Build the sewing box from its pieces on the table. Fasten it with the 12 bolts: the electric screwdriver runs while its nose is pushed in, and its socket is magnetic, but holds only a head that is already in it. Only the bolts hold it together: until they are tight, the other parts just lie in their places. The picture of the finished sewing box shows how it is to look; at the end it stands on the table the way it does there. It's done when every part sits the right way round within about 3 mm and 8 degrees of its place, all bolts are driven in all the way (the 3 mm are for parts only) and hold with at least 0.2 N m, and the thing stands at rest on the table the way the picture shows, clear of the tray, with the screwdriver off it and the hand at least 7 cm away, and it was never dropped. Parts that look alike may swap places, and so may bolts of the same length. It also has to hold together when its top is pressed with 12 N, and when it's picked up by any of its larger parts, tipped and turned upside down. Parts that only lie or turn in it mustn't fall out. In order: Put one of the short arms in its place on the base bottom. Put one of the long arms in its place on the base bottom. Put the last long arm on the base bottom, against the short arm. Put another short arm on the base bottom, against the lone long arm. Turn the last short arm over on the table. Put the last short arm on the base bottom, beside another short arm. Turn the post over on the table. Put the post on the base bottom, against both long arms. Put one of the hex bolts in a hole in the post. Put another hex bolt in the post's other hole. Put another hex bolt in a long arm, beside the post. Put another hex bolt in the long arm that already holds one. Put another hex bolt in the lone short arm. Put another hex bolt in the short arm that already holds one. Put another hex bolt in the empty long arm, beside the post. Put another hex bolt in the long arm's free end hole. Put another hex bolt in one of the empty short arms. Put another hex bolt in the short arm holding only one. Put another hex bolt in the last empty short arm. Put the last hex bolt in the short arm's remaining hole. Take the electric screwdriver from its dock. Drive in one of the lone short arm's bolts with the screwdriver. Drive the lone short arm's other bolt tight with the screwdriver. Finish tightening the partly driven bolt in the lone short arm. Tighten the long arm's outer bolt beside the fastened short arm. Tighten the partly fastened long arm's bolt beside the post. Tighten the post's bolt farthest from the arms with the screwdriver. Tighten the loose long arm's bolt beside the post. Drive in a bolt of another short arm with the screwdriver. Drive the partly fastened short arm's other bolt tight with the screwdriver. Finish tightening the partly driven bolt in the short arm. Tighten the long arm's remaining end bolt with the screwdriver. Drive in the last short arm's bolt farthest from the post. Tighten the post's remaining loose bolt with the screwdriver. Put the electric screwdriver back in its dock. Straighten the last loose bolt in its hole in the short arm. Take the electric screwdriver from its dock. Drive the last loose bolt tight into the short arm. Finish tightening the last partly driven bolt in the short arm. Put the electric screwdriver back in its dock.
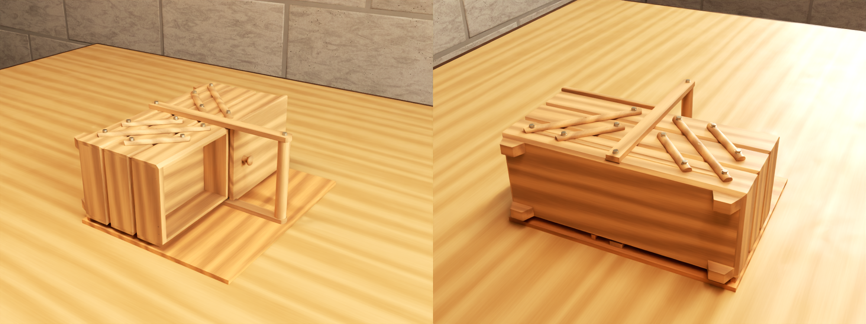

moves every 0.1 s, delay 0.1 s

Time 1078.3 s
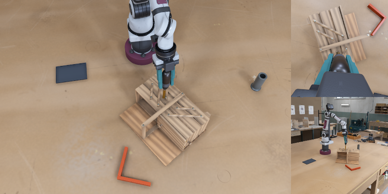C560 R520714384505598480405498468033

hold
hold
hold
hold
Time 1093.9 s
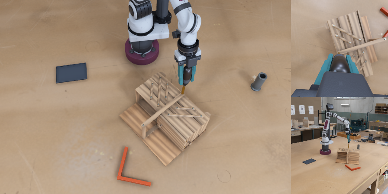C560 R539713388506598480405500468033

R500503500
hold
hold
hold
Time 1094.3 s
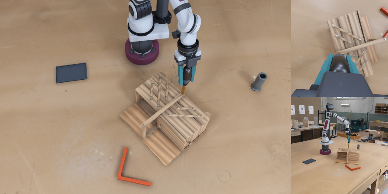C560 R539713388506598480405500468033

hold
hold
hold
hold
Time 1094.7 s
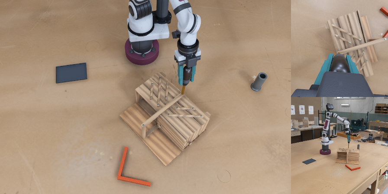C560 R539713388506598480405500468033

hold
hold
hold
hold
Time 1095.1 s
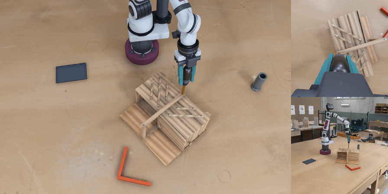C560 R539713388506598480405500468033

R501503500
R501504500
hold
R500504500
